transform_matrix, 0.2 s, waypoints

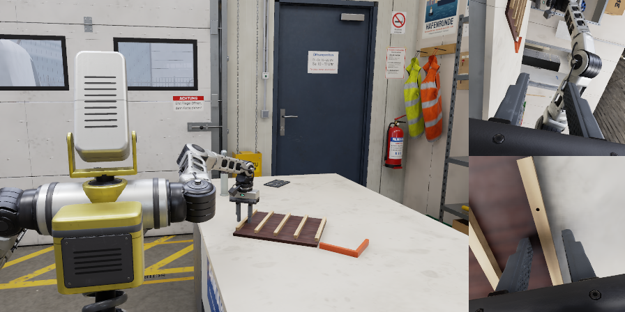R 517 -454 789, 0 0 -100, 53 85 0, 34. L 399 73 932, 0 -100 0, 0 0 100, 40. Base. Camera -881 -129 1301, 96 -20 -17, -20 -98 0
right matrix: -0.849 0.528 0.002 0.517 0.528 0.849 0.002 -0.454 -0.001 0.003 -1.000 0.789; gripper: 0.034
left matrix: 1.000 0.001 -0.003 0.399 -0.003 0.000 -1.000 0.073 -0.001 1.000 0.000 0.932; gripper: 0.040
base: 0.000 0.000 0.000

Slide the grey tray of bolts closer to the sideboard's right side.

right matrix: -0.853 0.522 0.002 0.511 0.522 0.853 0.001 -0.451 -0.002 0.002 -1.000 0.838; gripper: 0.036
left matrix: 1.000 -0.002 -0.001 0.399 -0.001 0.000 -1.000 0.073 0.002 1.000 0.000 0.932
